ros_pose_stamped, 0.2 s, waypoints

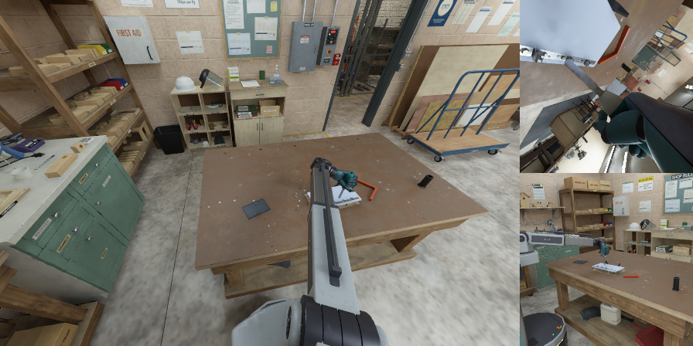R 549 -450 197, -96 -27 -10, 29 -92 -26, 0, tips 36 65 102, 19 31 74, 5 28 74, -9 26 68, -20 27 68. Base. Camera 37 154 872, 73 -13 -67, -18 -98 0
pose: {position: {x: 0.5494, y: -0.4504, z: 0.1970}, orientation: {x: 0.715, y: 0.200, z: -0.670, w: 0.004}}
gripper: {position: 0.0000}
thumb: {thumb_x: 0.0357, thumb_y: 0.0651, thumb_z: 0.1023}
index: {index_x: 0.0190, index_y: 0.0315, index_z: 0.0735}
middle: {middle_x: 0.0054, middle_y: 0.0284, middle_z: 0.0739}
ring: {ring_x: -0.0087, ring_y: 0.0260, ring_z: 0.0684}
little: {little_x: -0.0199, little_y: 0.0274, little_z: 0.0676}
base: {forward: 0.0000, left: 0.0000, turn_left: 0.000}

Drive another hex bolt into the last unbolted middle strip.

pose: {position: {x: 0.5764, y: -0.4191, z: 0.1918}, orientation: {x: 0.689, y: 0.279, z: -0.669, w: -0.004}}
thumb: {thumb_x: 0.0334, thumb_y: 0.0678, thumb_z: 0.1008}
index: {index_x: 0.0203, index_y: 0.0298, index_z: 0.0675}
middle: {middle_x: 0.0054, middle_y: 0.0287, middle_z: 0.0734}
ring: {ring_x: -0.0084, ring_y: 0.0261, ring_z: 0.0604}
little: {little_x: -0.0172, little_y: 0.0274, little_z: 0.0515}
